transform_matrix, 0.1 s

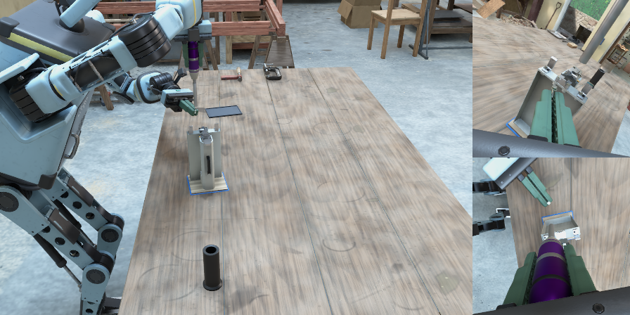R 453 4 390, -1 1 -100, 98 18 -1, 31. L 440 57 204, 57 -80 -19, -77 -60 21, 3. Base. Camera 533 -1383 831, 3 87 -49, 100 -4 -1
right matrix: -0.176 0.984 -0.008 0.453 0.984 0.176 0.014 0.004 0.016 -0.006 -1.000 0.390; gripper: 0.031
left matrix: 0.283 -0.773 0.568 0.440 -0.028 -0.599 -0.801 0.057 0.959 0.211 -0.191 0.204; gripper: 0.003
base: 0.000 0.000 0.000

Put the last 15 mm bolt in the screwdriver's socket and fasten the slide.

right matrix: -0.177 0.984 -0.008 0.453 0.984 0.177 0.014 0.004 0.016 -0.006 -1.000 0.391; gripper: 0.000
left matrix: 0.093 -0.817 0.569 0.442 -0.068 -0.575 -0.815 0.022 0.993 0.037 -0.110 0.217; gripper: 0.005
